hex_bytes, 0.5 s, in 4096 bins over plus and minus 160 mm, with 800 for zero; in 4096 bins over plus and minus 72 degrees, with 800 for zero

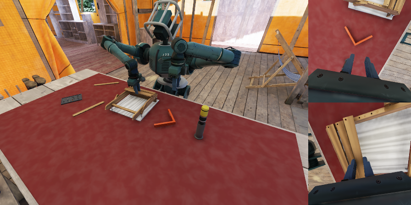R -130 498 859, 8 99 15, -48 17 -86, 21. L 107 355 654, 0 100 0, 48 0 88, 32. Base. Camera 598, -1 57 82, 100 2 0

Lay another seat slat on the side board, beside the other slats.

7FE81B8767FC80A7F0DD4800800800800800800B5A800800800
